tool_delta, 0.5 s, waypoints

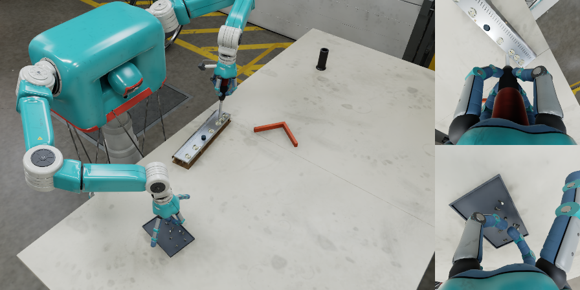R -139 1056 736, 12 99 2, 86 -10 -49, 4, tips 0 -9 111, 96 0 108, 0 9 111, -96 0 108. L 23 892 1192, -9 99 -6, -84 -4 54, 22, tips 0 19 121, 18 0 120, 0 -17 120, -18 0 121. Base. Camera 1091, 0 70 71, 100 0 0

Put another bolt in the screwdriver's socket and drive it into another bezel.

R471505511504492490501t500500500i500500500m500501500r500500500 L483515508503487513485t500480487i471505480m501528481r529505481 B500500500
